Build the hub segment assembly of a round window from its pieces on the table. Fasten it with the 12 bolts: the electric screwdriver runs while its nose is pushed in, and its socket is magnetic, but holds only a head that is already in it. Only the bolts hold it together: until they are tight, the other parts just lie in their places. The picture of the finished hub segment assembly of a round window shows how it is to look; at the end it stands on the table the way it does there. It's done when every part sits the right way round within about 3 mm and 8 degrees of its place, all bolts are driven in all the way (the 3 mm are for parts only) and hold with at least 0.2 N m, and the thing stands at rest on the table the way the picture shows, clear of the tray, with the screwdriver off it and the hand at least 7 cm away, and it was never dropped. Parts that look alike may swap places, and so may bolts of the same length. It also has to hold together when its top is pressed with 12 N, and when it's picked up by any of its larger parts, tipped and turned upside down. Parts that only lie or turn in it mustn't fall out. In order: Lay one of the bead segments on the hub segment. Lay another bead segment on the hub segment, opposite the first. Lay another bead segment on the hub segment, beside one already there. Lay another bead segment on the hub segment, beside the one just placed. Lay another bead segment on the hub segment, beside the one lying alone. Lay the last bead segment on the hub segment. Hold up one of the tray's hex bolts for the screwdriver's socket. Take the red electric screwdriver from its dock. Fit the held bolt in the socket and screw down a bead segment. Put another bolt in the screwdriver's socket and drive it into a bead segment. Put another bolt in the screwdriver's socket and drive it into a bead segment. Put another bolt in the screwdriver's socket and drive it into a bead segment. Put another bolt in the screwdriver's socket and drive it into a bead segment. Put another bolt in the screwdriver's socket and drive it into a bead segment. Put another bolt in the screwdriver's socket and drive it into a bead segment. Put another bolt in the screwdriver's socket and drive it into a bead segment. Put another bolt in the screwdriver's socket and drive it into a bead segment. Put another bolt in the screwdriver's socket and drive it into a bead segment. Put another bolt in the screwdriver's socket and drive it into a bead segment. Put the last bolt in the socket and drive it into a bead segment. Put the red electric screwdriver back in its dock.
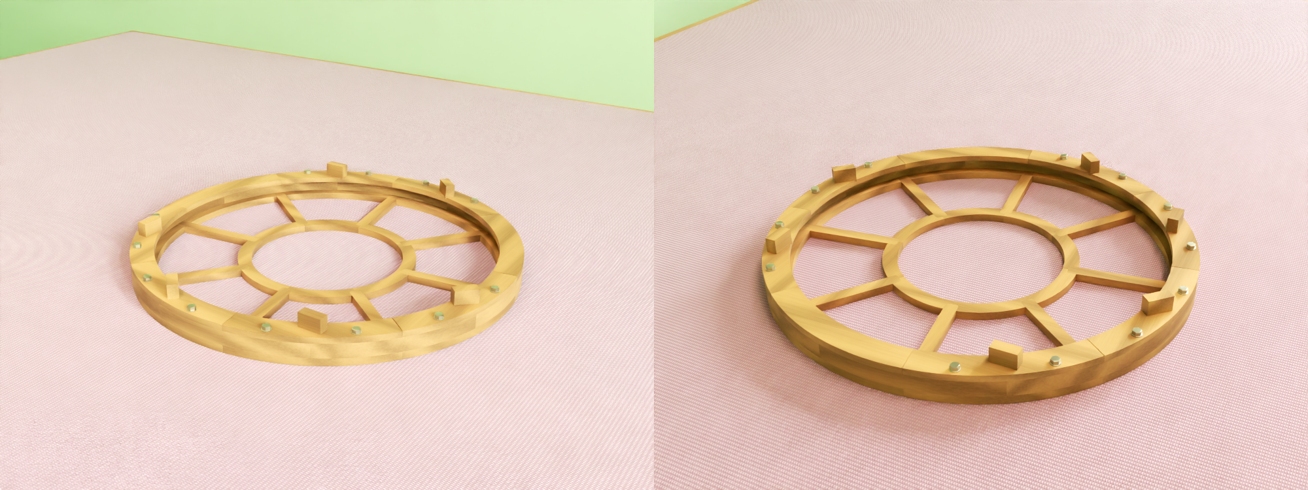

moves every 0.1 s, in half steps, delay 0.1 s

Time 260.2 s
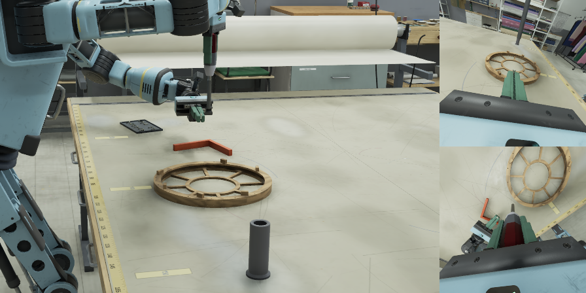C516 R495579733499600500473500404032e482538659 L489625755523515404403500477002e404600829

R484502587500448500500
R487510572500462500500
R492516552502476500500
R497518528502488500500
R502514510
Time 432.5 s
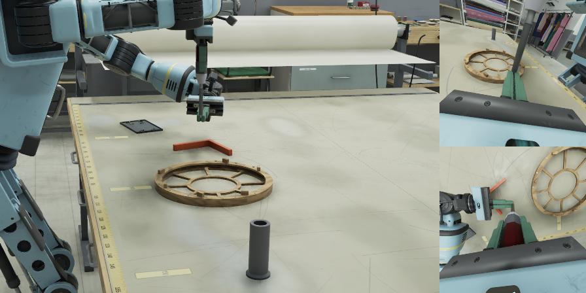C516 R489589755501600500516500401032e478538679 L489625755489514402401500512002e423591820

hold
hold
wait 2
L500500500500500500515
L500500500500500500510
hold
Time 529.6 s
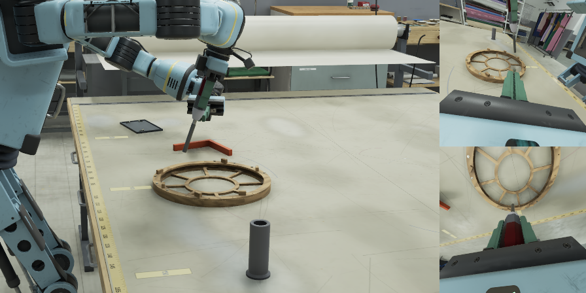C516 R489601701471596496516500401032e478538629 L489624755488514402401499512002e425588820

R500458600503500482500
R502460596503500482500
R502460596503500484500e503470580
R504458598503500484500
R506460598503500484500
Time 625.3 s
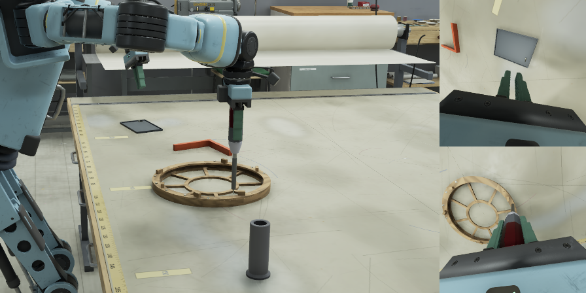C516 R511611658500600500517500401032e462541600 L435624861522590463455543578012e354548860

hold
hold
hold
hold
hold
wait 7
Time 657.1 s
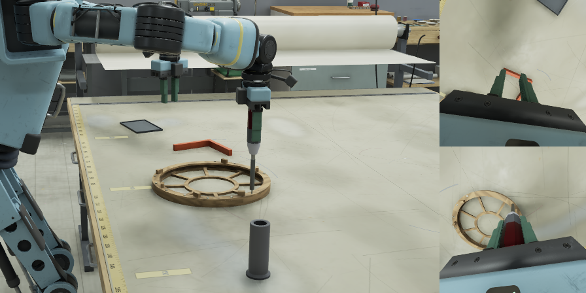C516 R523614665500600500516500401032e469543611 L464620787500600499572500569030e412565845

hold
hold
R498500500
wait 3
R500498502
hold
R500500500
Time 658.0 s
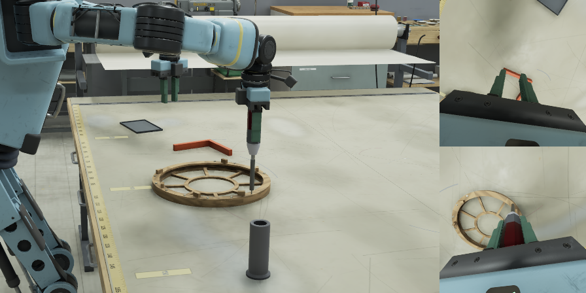C516 R522614665500600499516499401032e469543611 L464620787500600499572500569030e412565845

hold
R498500500
hold
hold
R500498500
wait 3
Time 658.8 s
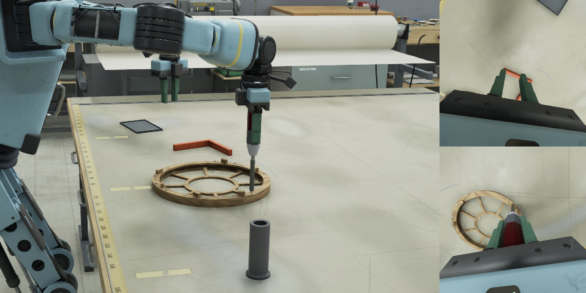C516 R522615665500600500516500401032e469543611 L464620787500600499572500569030e412565845

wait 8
R500500500
R500508500
R500512500
R500512500
R500514500
R500512500
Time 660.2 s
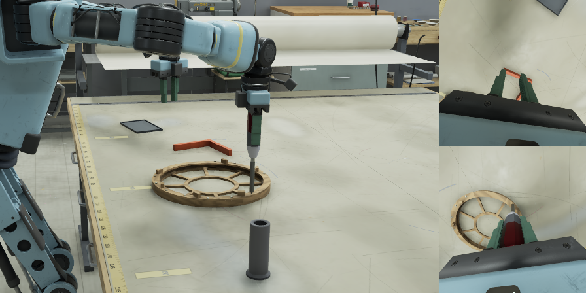C516 R522616665500600499516499401032e470544612 L464620787500600499572500569030e412565845

R500512500
hold
hold
hold
hold
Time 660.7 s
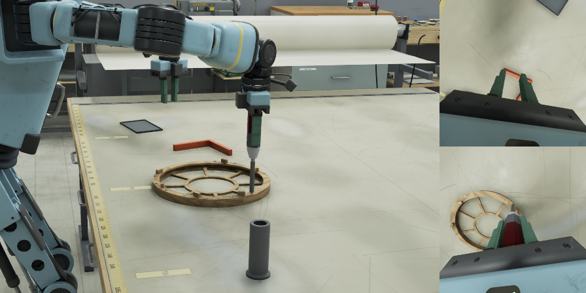C516 R523617665500600499516499401032e470544612 L464620787500600499572500569030e412565845

R500510500
hold
hold
R500510500502500500500
hold
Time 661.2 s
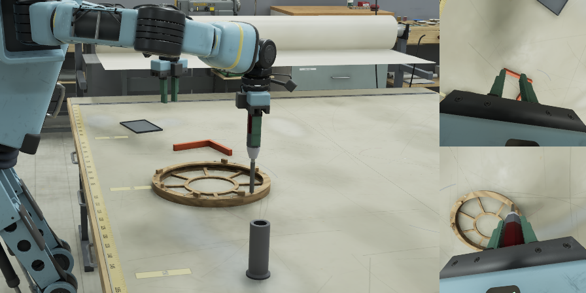C516 R523617665500600499516499401032e470544612 L464620787500600499572500569030e412565845

hold
hold
R500510500
hold
hold
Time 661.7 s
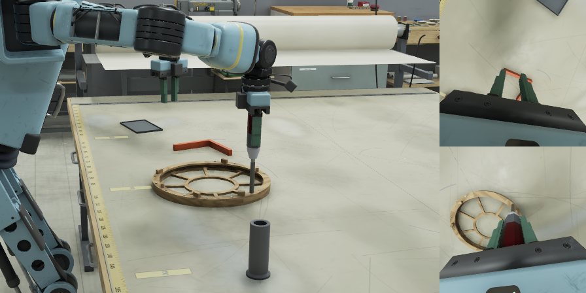C516 R523617665500600499516499401032e470544612 L464620787500600499572500569030e412565845

R500510500
hold
R498510500
hold
hold
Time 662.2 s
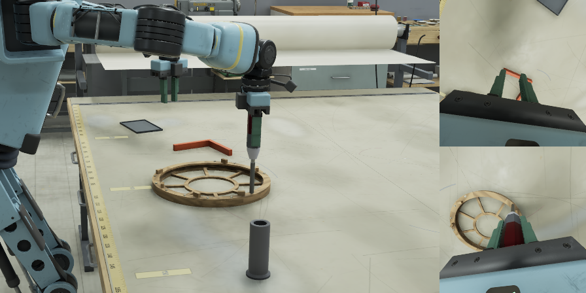C516 R522617665500600499516499401032e470544612 L464620787500600499572500569030e412565845

R500512500
hold
hold
hold
R498512500
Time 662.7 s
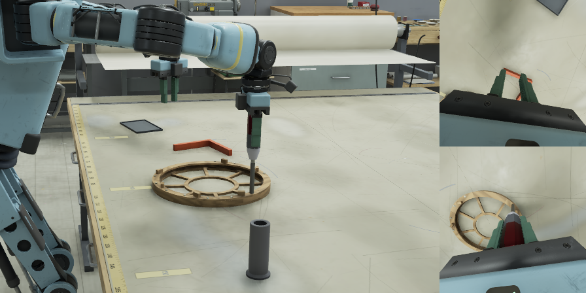C516 R523617665500600499516499401032e470545612 L464620787500600499572500569030e412565845

hold
hold
hold
hold
hold
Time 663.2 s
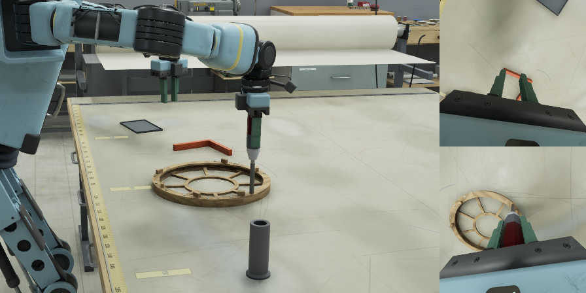C516 R522617665500600499516499401032e470545612 L464620787500600499572500569030e412565845

hold
hold
hold
hold
R500510500
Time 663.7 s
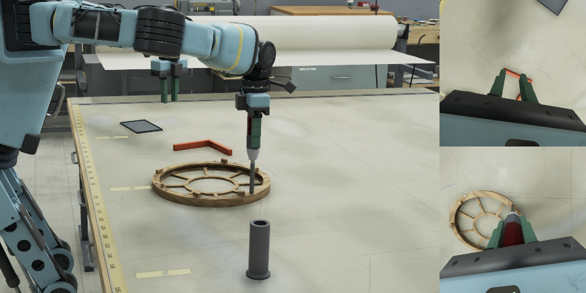C516 R522618665500600500517499402032e470545612 L464620787500600499572500569030e412565845

hold
hold
hold
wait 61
R496506496504500498500
R490500492508500492500
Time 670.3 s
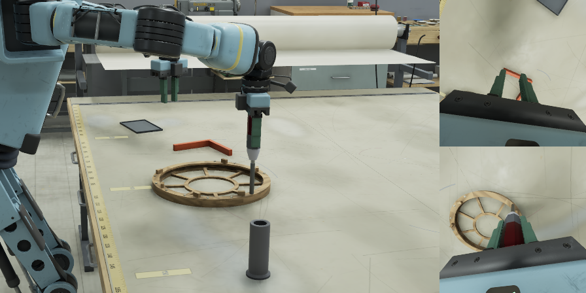C516 R522618665500600500516500401032e470545612 L464620787500600499572500569030e412565845

R481498481517500485500
R473502473523500477500
R469506469527500475500
R467510467525500475500
R469512469523500477500
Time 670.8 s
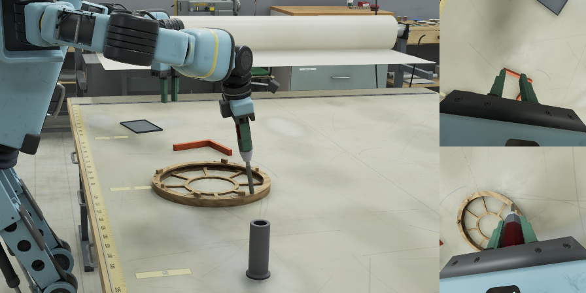C516 R517618659519596519518515403032e457546596 L464620787500600499572500569030e412565845

R473510473521500479500
R481502481512500489500
R488490490
R493464484500506504500
R491438468500514508500
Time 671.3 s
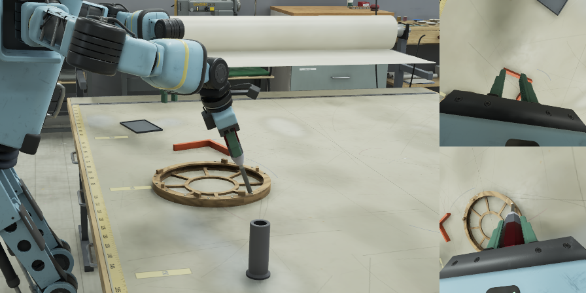C516 R511618653531590530520525405032e442548584 L464620787500600499572500569030e412565845

R494422450501522512500
R503418438503530516500
R507422430503536520500
R507430426501538520500
R509440418499542520500
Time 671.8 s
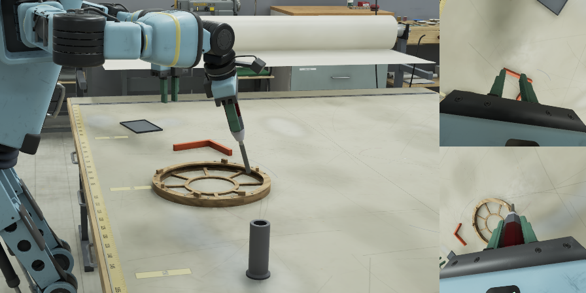C516 R511598638525594525492528404032e435545580 L464620787500600499572500569030e412565845

R514448410499544520500
R514464405499546520500
R514480401499546520500
R514490395497548520500
R514496393495548520500
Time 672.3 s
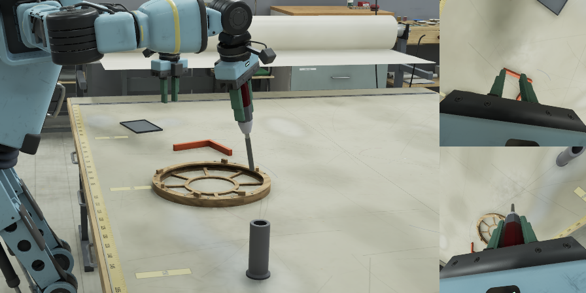C516 R514588614516597516450522416032e433543579 L464620787500600499572500569030e412565845

R512500394493548518500
R510500396493546516500
R512500396493544514500
R514500397492542512500e527488515
R516500399492538510500
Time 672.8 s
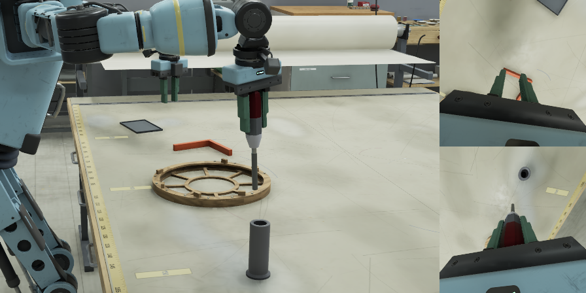C516 R518588586506600507418508444032e437543581 L464620787500600499572500569030e412565845

R514498406492534508500
R511504424494528508500
R508506440494520506500
R506510462496510504500
R503512480
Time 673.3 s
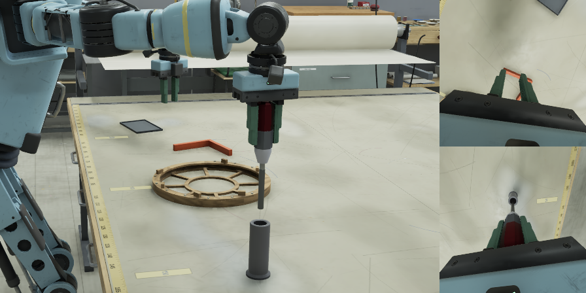C516 R521589565500600501406500466032e447541587 L464620787500600499572500569030e412564844

R502506494498502500500
hold
hold
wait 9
R498498500
hold
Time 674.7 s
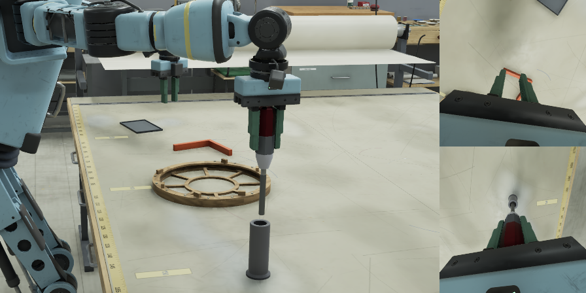C516 R521590564500600500406500467032e448541588 L464620787500600499572500569030e412564844

hold
R500498500
hold
R500504502
R500512504
R498530506
R498548506
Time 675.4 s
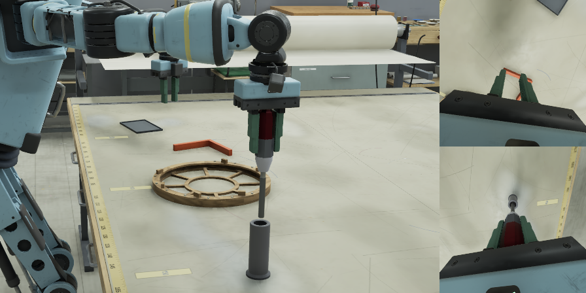C516 R521593564500600500406500467032e448542588 L464620787500600499572500569030e412564844

R498560504
R498564502
R498562500
R500558500
R502550500
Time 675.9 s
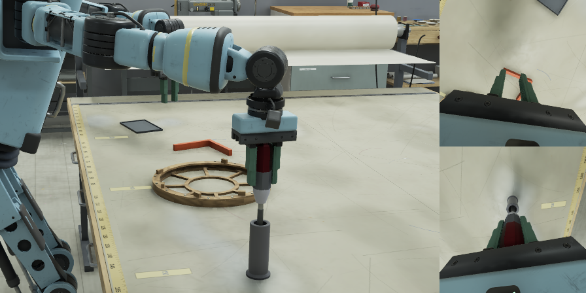C516 R521609565499600500406499467032e447547588 L464620787500600499572500569030e412564844

R500544502
R500534502
R500524500
R500516500
R498510500
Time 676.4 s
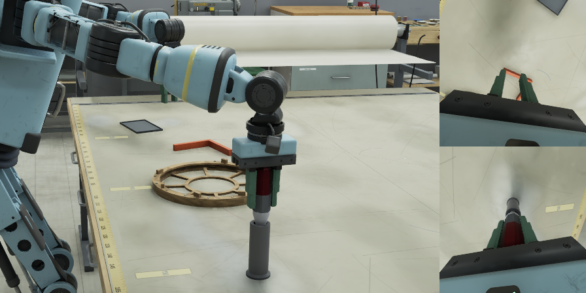C516 R521620565500600500405500467032e449551589 L464620787500600499572500569030e412564844

R500504500
hold
hold
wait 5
R500502500500500498518
hold
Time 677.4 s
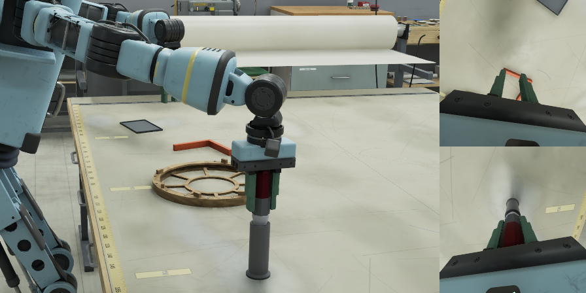C516 R521621565499600500406499467032e449551589 L464620787500600499572500569030e412564844

hold
hold
R500500500
R500492500
R500480500
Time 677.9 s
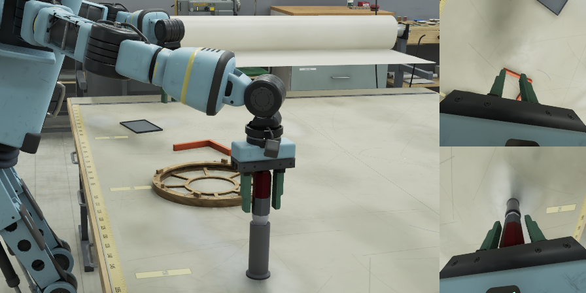C516 R521621565500600500406500467050e449551589 L464620787500600499572500569030e412564844

R500458500
R500436500
R500420500
R500414500
R500422500
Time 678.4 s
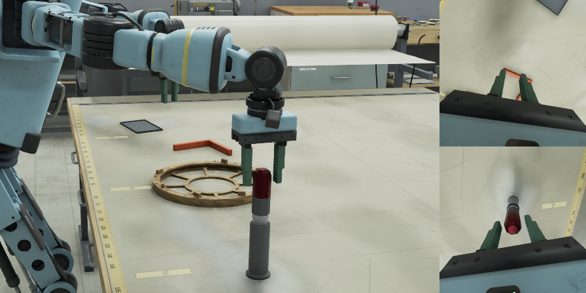C516 R521605565500600500405500467050e447547587 L464620787500600499572500569030e412564844

R500438502
R500458502
R500472500
R502484500
hold
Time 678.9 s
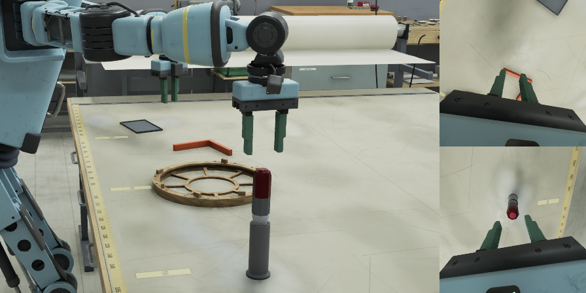C516 R521592565500600500405500467050e447543587 L464620787500600499572500569030e412564844

hold
hold
hold
hold
hold
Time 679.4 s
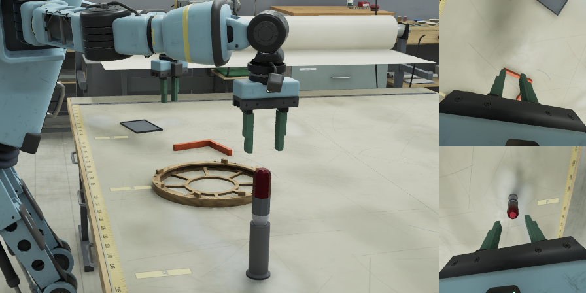C516 R521592565500600500406500467050e447542587 L464620787500600499572500569030e412564844

hold
hold
hold
hold
hold
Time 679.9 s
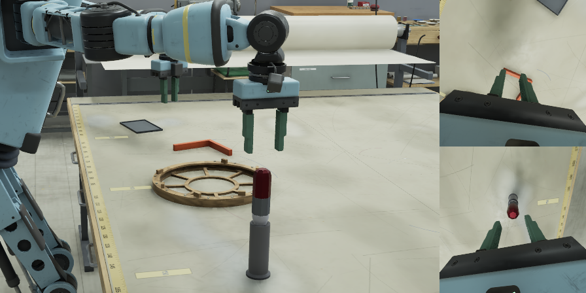C516 R521592565500600500406500467050e447542587 L464620787500600499572500569030e412564844

done
